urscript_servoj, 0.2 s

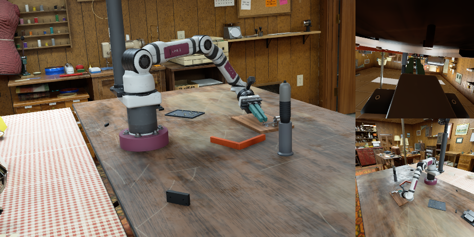R joints -23 80 60 -93 111 -72, 446 -32 34, -7 -94 -34, 100 -7 -2, 6. Camera -315 -1402 450, 29 92 -25, 95 -32 -7
servoj([-0.3987, 1.3969, 1.0493, -1.6181, 1.9355, -1.2584])
rq_move(236)

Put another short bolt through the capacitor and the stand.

servoj([-0.3971, 1.3947, 1.0532, -1.6162, 1.9315, -1.2558])
rq_move(244)
